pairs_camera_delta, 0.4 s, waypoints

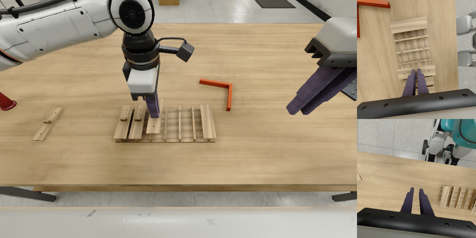R 268 -25 320, 0 58 82, -100 0 0, 18. L -70 -21 430, 0 58 82, -1 82 -58, 7. Base. Camera 414, 0 -58 -82

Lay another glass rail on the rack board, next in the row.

R: position x=+0 y=+0 z=+0 | L: position x=+2 y=+2 z=+5 rotation rx=+0.1 ry=+0.0 rz=-0.2 grip=-7 | base forward=+0 left=+0 turn_left=+0.0
